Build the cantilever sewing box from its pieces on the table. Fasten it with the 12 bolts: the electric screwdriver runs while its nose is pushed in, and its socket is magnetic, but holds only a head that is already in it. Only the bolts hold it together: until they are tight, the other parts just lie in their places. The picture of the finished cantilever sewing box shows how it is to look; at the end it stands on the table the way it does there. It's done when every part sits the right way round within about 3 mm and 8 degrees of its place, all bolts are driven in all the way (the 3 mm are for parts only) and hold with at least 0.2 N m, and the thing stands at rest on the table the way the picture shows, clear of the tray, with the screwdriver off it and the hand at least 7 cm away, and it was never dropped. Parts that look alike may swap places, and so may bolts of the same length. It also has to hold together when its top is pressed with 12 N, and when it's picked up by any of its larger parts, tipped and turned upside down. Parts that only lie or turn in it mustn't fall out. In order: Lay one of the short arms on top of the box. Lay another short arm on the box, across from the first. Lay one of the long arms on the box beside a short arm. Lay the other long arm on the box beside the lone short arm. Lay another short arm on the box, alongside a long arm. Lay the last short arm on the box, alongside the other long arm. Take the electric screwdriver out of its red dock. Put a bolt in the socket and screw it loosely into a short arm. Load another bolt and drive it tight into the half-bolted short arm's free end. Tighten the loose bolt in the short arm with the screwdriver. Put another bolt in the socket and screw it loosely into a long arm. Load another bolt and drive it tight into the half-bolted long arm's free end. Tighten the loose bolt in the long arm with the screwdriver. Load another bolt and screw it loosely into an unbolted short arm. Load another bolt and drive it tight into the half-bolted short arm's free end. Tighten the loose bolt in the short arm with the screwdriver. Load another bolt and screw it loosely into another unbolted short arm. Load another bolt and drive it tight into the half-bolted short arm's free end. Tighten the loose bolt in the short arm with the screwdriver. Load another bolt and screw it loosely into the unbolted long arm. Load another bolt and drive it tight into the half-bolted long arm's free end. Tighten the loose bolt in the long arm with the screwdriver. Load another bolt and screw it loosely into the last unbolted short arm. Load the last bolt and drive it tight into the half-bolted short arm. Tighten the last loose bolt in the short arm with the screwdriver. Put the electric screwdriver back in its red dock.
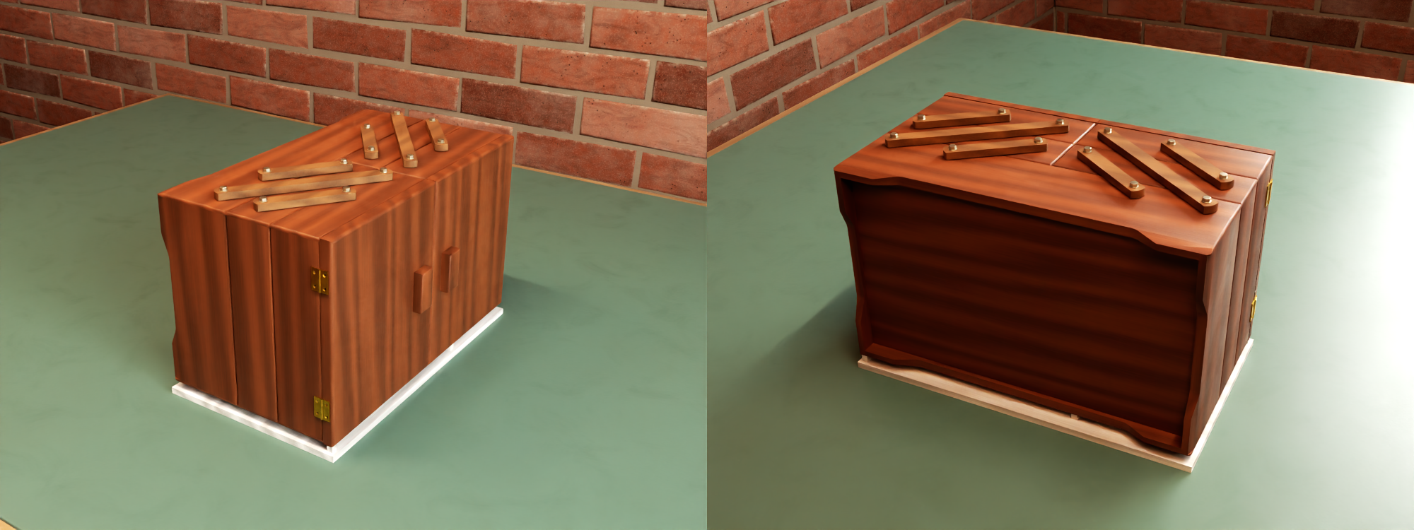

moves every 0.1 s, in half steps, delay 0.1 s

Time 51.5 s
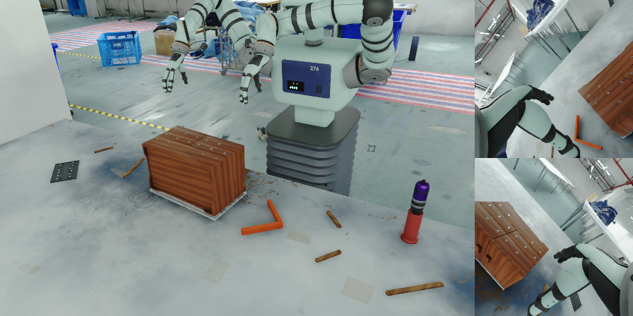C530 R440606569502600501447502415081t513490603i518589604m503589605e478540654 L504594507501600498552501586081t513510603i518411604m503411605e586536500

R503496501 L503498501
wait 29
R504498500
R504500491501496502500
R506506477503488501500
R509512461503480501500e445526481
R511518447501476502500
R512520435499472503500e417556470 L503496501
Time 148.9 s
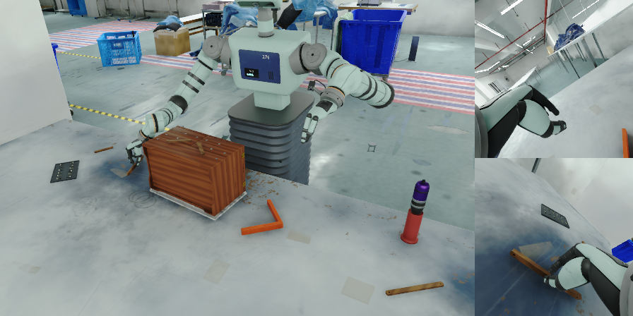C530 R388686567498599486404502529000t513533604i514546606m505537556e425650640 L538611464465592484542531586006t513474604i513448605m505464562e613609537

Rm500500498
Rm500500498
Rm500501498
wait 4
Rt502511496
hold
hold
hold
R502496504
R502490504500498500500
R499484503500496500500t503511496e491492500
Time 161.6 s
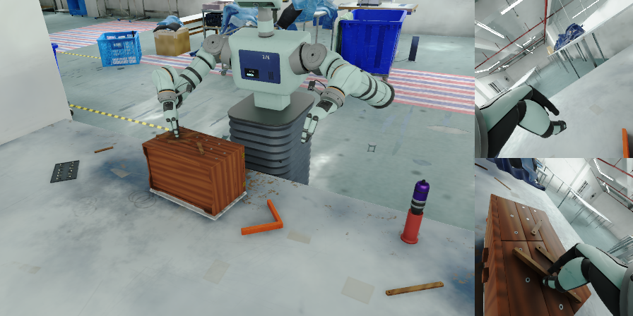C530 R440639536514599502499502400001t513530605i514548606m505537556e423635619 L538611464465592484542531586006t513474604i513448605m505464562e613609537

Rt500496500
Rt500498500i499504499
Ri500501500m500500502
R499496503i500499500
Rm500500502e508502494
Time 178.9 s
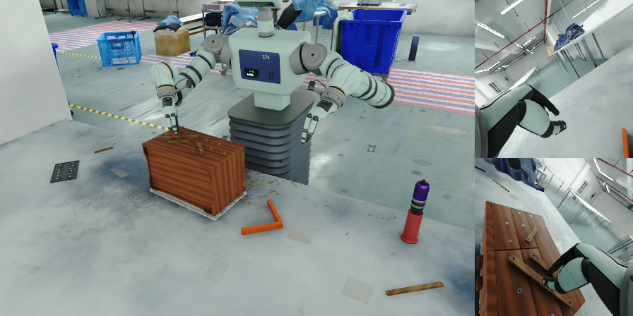C530 R440632533514599502499502400000t513532603i513548604m506536561e423631615 L538611464465592484542531586006t513474604i513448605m505464562e613609537

R501472502i500502501
R500478500i499502501m500500502
Ri500501501
R499494503
hold
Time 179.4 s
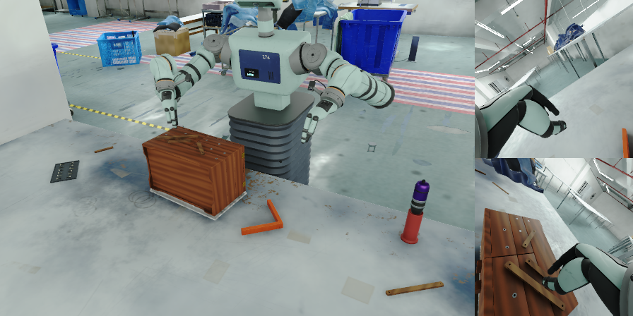C530 R440628533514599502499502400002t513529604i513550606m505536562e422628613 L538611464465592484542531586006t513474604i513448605m505464562e613609537

hold
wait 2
B501504500
B501511500
B502517500
B503523500
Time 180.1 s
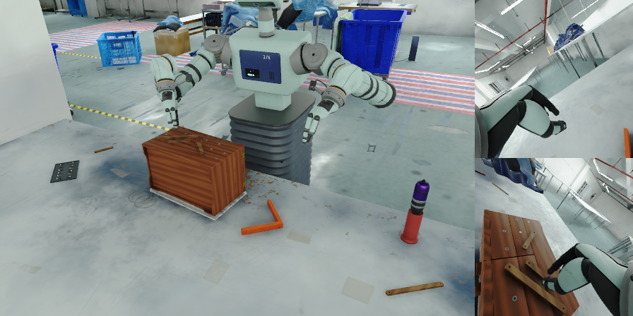C530 R443628531514599502499502400002t513529604i513550606m505536562e426628611 L541610462465592484542531585006t513474604i513448605m505464562e616609535

B504530500
B505536500
B506541500
B507546500
B507551500
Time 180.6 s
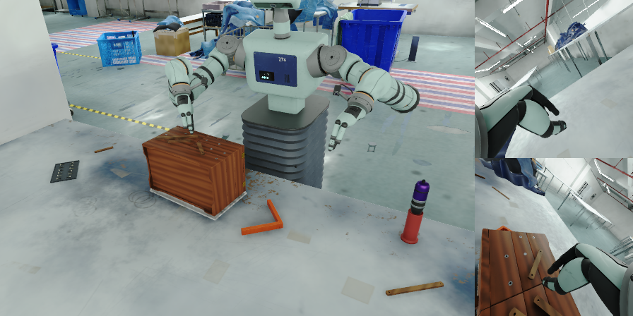C530 R459628517514599502499502400002t513529604i513550606m505536562e442628598 L557611448465592484542531585006t513474604i513448605m505464562e633609522

B507555501
B508559501
B509563500
B509566500
B509568500
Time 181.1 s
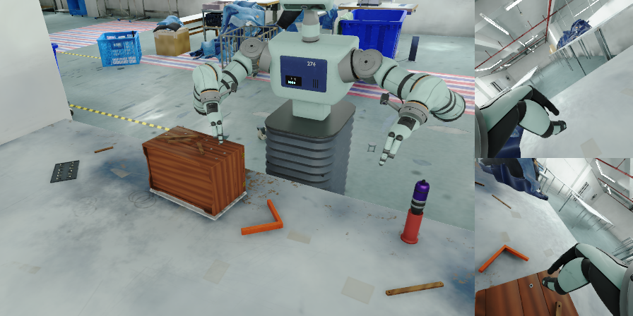C530 R486628496514599502499502400002t513529604i513550606m505536562e469628576 L584611427465592484542531586006t513474604i513448605m505464562e659609501

B510569500
B510570501
B510571501
B510571500
B509570500
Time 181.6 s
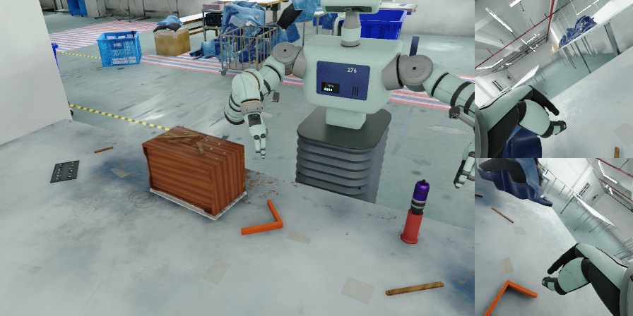C530 R517628471514599502499502400002t513529604i513550606m505536562e499628552 L615611402465592484542531586006t513474604i513448605m505464562e690609476

B509568500
B509566500
B509564501
B508560501
B508556500
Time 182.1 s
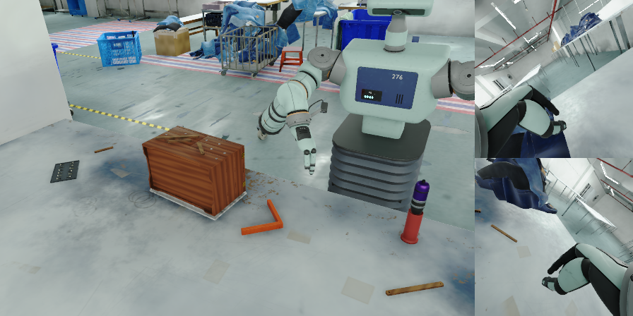C530 R546628448514599502500502400002t513529604i513550606m505536562e528628529 L645611379465592484541531586006t513474604i513448605m505464562e719609454

B507552500
B507548500
B506543500
B505537500
B504531500
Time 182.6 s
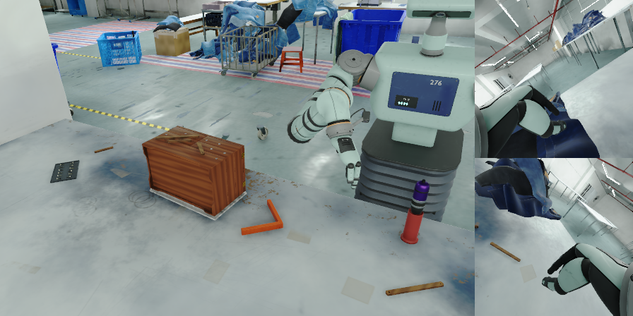C530 R567628432513599502500502400002t513529604i513550606m505536562e548628513 L665611363464592484541531586006t513474604i513448605m505464562e739609438

B504525500
B503519500
B501512500
B500506500
hold
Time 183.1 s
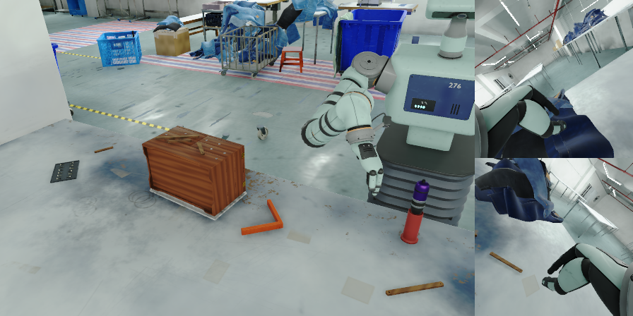C530 R574628427514599502500502400002t513529604i513550606m505536562e555628507 L672611358465592484541531586006t513474604i513448605m505464562e747609432

hold
hold
hold
hold
hold
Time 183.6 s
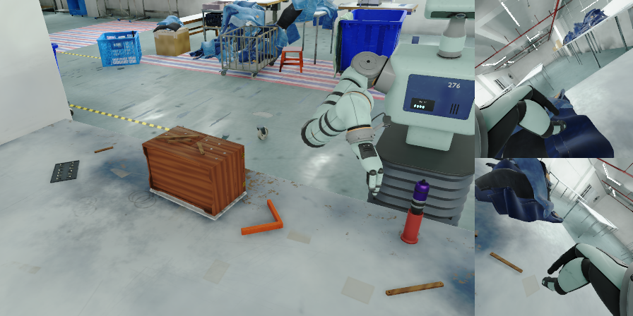C530 R574628427514599502500502400002t513529604i513550606m505536562e556628507 L672611358465592484541531586006t513474604i513448605m505464562e747609432

hold
hold
hold
hold
hold
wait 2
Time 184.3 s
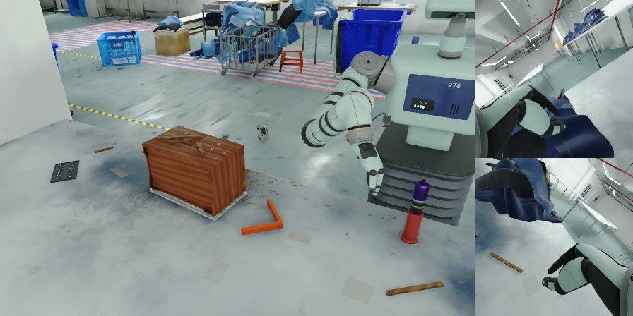C530 R574628427514599502500502400002t513529604i513550606m505536562e556628507 L672611358465592484541531586006t513474604i513448605m505464562e747609432

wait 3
R501498502
R507508496
R515522490500498500500
R529542481500496500500
R540558473500494500500
R545566469500492500500
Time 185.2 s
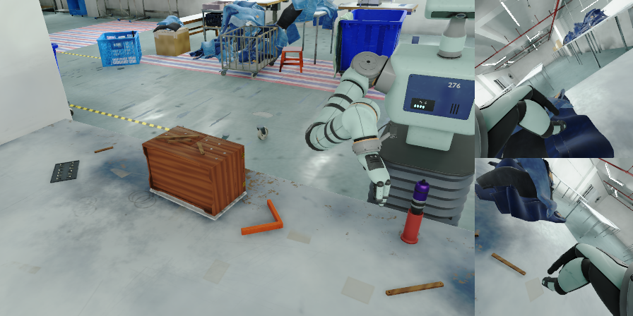C530 R580638422514599503502503400002t513529604i513550606m505536562e561632506 L672611358465592484541531586006t513474604i513448605m505464562e747609432

R544568467497492499500
R545568469497494499500
R548568470498494501500
R548572470498494501500e534512488
R546574471499494498500e521500488
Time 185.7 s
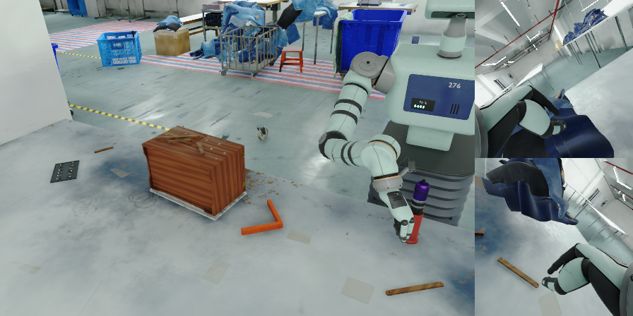C530 R593658412514599504509503400002t513529604i513550606m505536562e571638502 L672611358465592484541531586006t513474604i513448605m505464562e747609432

R539574472499494498500e511492486
R534574474497492499500e512488483
R524570481497494499500e513490485
R516560488498496501500
R509548496
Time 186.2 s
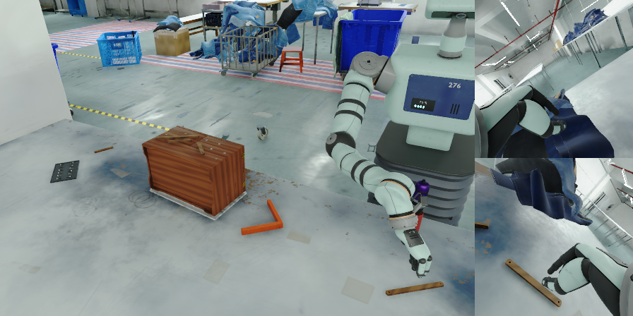C530 R601678406514599505515503401002t513529604i513550606m505536562e575636499 L672611358465592484541531586006t513474604i513448605m505464562e747609432

R503534501499498498500
R499520503
R499510503
R502502504498500501500
hold
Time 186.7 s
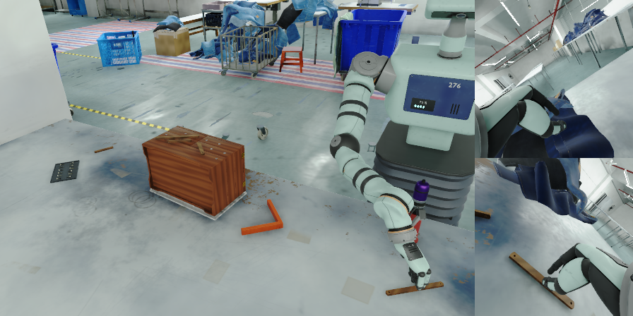C530 R602685405514599504516502401002t513529604i513550606m505536562e577637499 L672611358465592484541531586006t513474604i513448605m505464562e746609432

hold
hold
hold
hold
hold
R499496503
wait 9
R499498503503500501500
R501502497514498502500
R502504495521496503500
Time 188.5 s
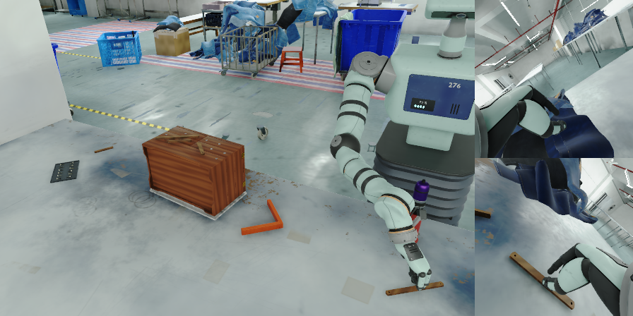C530 R602685405513599509516507402002t513529604i513550606m505536562e579635496 L672611358465592484541531586006t513474604i513448605m505464562e747609432

R501504497517496503500
R500504500510498502500
R501504502
R500504504
hold
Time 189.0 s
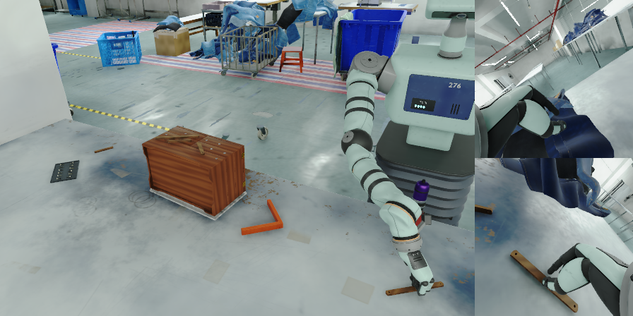C530 R602687404512598518518516403002t513529604i513550606m505536562e583630491 L672611358465592484541531586006t513474604i513448605m505464562e747609432

R500498504
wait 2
Rt499500501
R500498504
R499500507
R498500510
R497500513t500499500
R497500513t500497500
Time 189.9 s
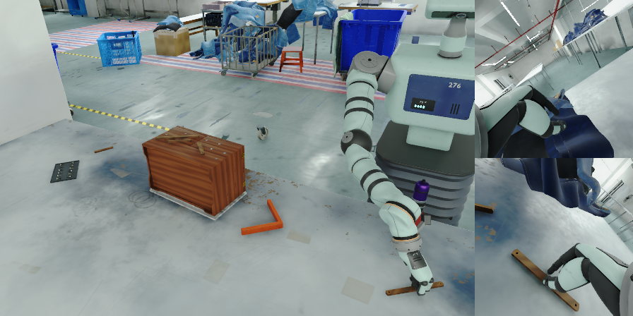C530 R602687405512598518518516403000t513531605i513550606m505536562e582631492 L672611358465592484541531586006t513474604i513448605m505464562e746609432

R498500514
R498500514
R498500514i500500499
R495498513497500499500t500501500
R496498511493502499500t500503500i500496500
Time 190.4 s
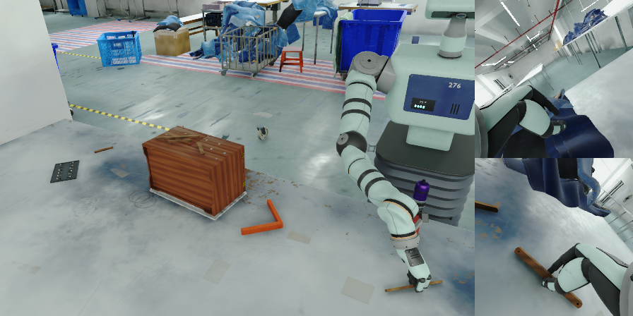C530 R602688408512598517518515403003t512528605i513550605m505536562e580634496 L672611358465592484541531586006t513474604i513448605m505464562e746609432

R497498508486502498500t500506500
R498498505479502497500i500496500
R498498505483502497500t500505500i501494500
Rt501503499i501495499
Rt501507497i502492497m500500498
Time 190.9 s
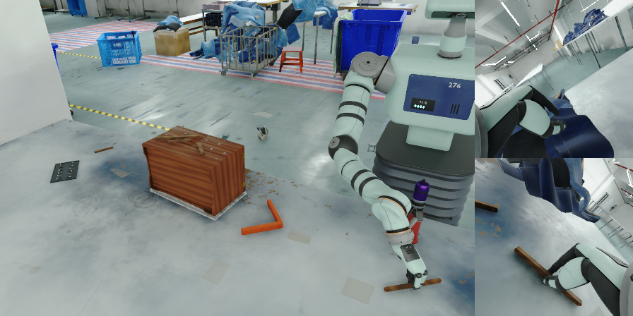C530 R601688408514599504516502401000t512532605i513547606m505536562e576640501 L672611358465592484541531586006t513474604i513448605m505464562e747609432

Rt501511496i502488495m500500497
R499496503
R499492503t501512496m500500497
R499486503m500500497
R500484504
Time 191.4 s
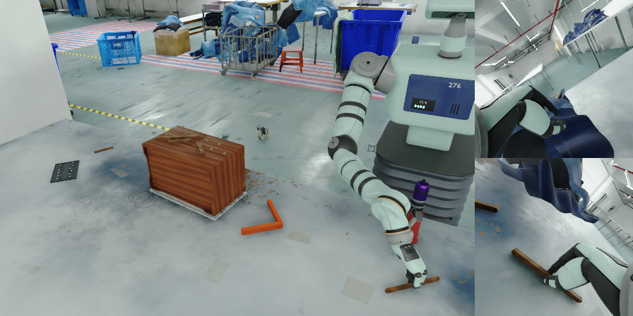C530 R601687408514599505516502401000t512532605i514545605m505536559e576639501 L672611358465592484541531586006t513474604i513448605m505464562e746609432

R500488504m500500497
hold
Rm500500497
hold
hold
Rm500501498
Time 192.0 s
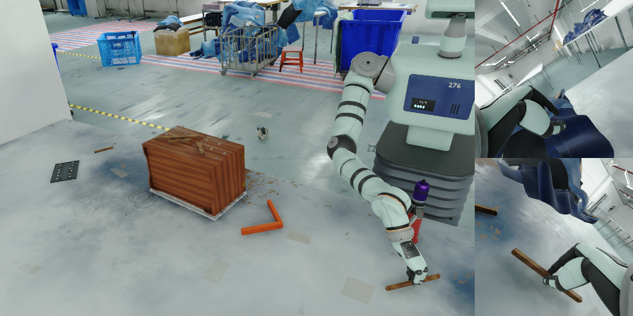C530 R601686408514599505516502401000t512532605i514545605m506537553e575639501 L672611358465592484541531586006t513474604i513448605m505464562e746609432

hold
hold
hold
Rt502512496
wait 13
Rt503512496
hold
hold
hold
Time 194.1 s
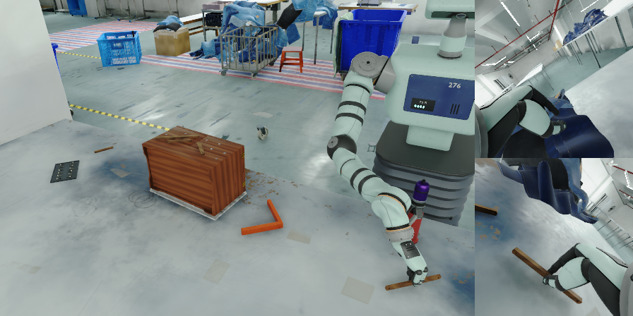C530 R601686408514599505516502401000t513532605i514546605m506538553e575639501 L672611358465592484541531586006t513474604i513448605m505464562e746609432

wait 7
R499492503
R497484504500502500500t502512496
R491472509500506500500
R484460517500512500500
R475452526499516498500
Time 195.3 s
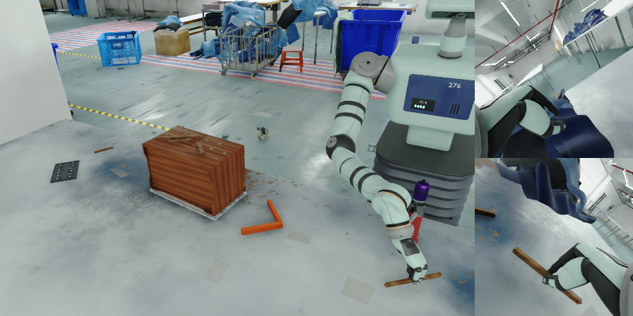C530 R600682409514599504513502401000t513532605i514546605m506538553e573639503 L672611358465592484541531586006t513474604i513448605m505464562e746609432

R468450534499520498500
R461450539500522500500
R455452545500524500500
R451452549502524499500
R449450550502526499500
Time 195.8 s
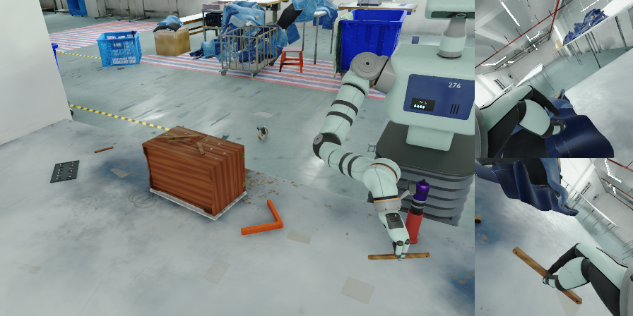C530 R590669419515599500492501400000t513532605i514546605m506538553e563641513 L672611358465592484541531586006t513474604i513448605m505464562e746609432

R445450552503526501500
R441450552501526502500
R442452553500528500500
R443452555502528499500
R444454554502526499500
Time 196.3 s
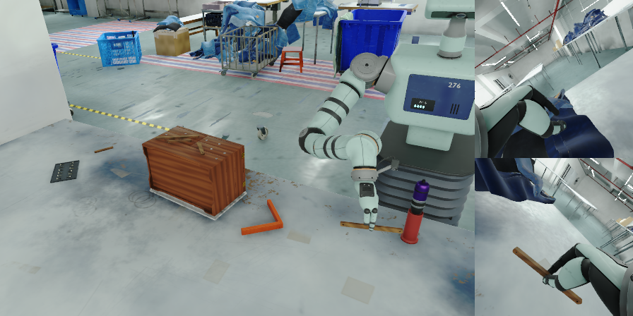C530 R575656433514599496467501406000t513532605i514546605m506538553e553640523 L672611358465592484541531586006t513474604i513448605m505464562e746609432

R446456553503526501500
R446458553503526501500
R446460553500524500500
R449462550500524500500
R450460547502524499500
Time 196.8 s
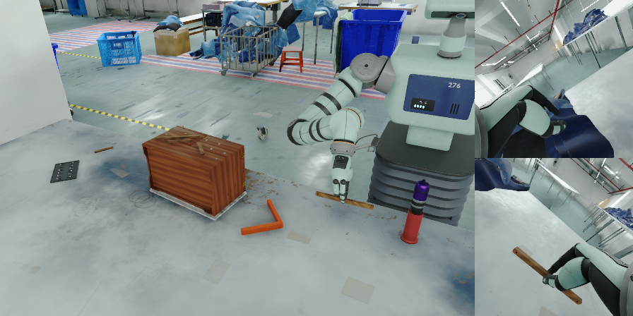C530 R560645447513599493446501416000t513532605i514546605m506538553e545636533 L672611358465592484541531586006t513474604i513448605m505464562e746609432

R451462546502522499500
R451466546503522501500
R453466545503522501500
R455466545500520500500
R456468542500520500500t501512495
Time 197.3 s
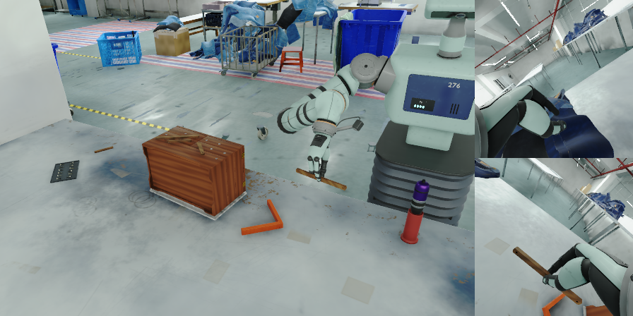C530 R547636459511599491429502430000t513532605i514546605m506538553e537628542 L672611358465592484541531586006t513474604i513448605m505464562e746609432

R457470539500520500500
R467476532501516502500
R479482521503510501500t501511496
R488488512502504499500
R496494504500502500500
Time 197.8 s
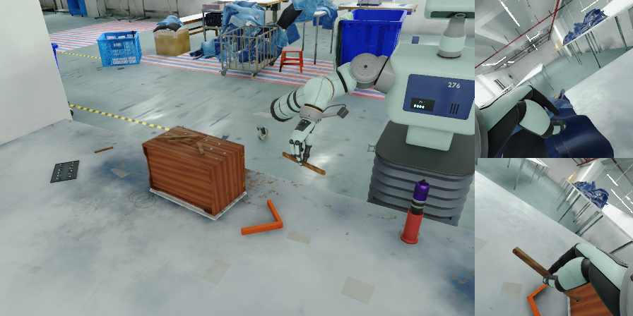C530 R538630467510599490420502440000t513532604i514546605m506538553e534622548 L672611358465592484541531586006t513474604i513448605m505464562e746609432

hold
hold
hold
B500498500
B500490500
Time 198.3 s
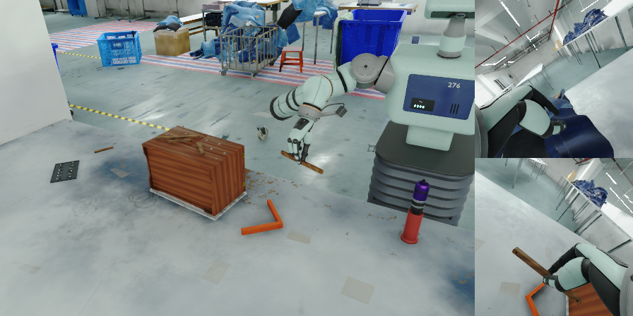C530 R538630467510599490419502441000t513532604i514546605m506538553e533621548 L672611358465592484541531586006t513474604i513448605m505464562e746609432

B501477500
B501464499
B501452499
B501445499
B501442498
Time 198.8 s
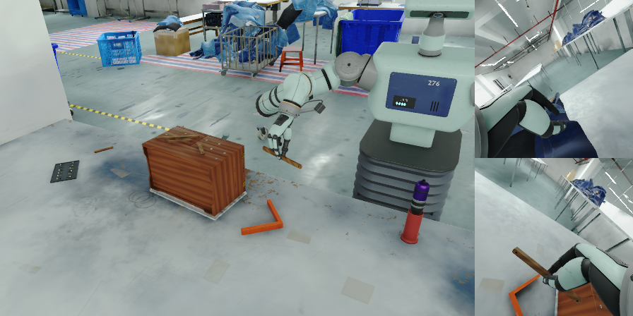C530 R518630478510599490419502441000t513532604i514546605m506538553e515622559 L652611369465592484542531586006t513474604i513448605m505464562e727609442

B501442498
B501447499
B501455499
B501466499
B501480499
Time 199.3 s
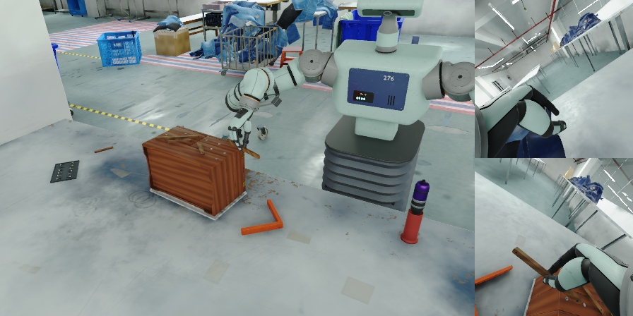C530 R494630492510599490419502441000t513532604i514546605m506538553e492621573 L627610382465592484542531585006t513474604i513448605m505464562e704609455

hold
hold
hold
hold
hold
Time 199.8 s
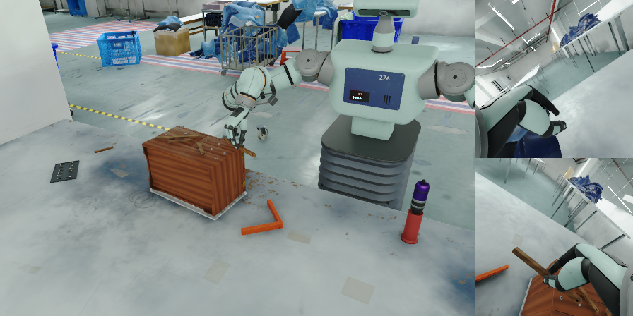C530 R494629492510599490419502441000t513532604i514546605m506538553e490621574 L627611382464592485542531585006t513474604i513448605m505464562e702609456

hold
hold
hold
hold
hold
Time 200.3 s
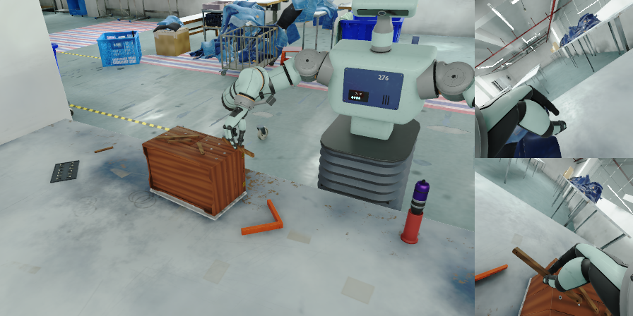C530 R494630492510599490419502441000t513532604i514546605m506538553e490621574 L627611382464592484542531585006t513474604i513448605m505464562e702609456

hold
hold
hold
hold
hold
R494496510500504500500
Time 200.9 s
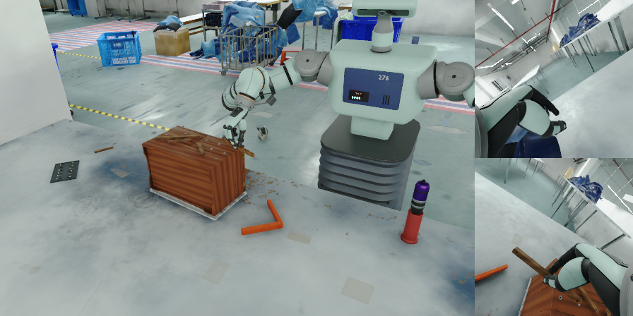C530 R494630492510599490419502441000t513532604i514546605m506538553e490621574 L627611382465592484542531585006t513474604i513448605m505464562e702609456

R485494519500508500500
R472492532500514500500
R460492545500520500500
R452492551500524500500e497490542
R447494554500526500500
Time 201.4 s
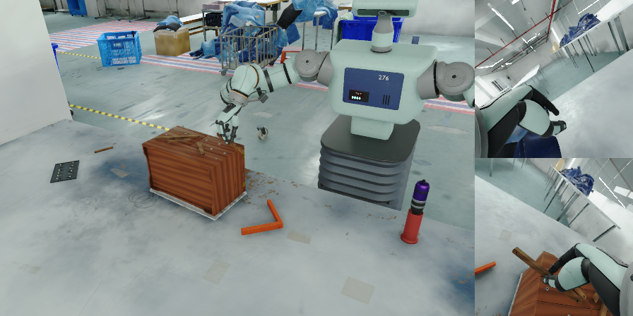C530 R485628501509599488411502454000t513532604i514546605m506538553e489618583 L627611382464592484542531585006t513474604i513448605m505464562e702609456

R450502552500524500500
R459512548501522502500
R472520537501518502500
R483524524500514500500e508518516
R493520513500508500500t500511496
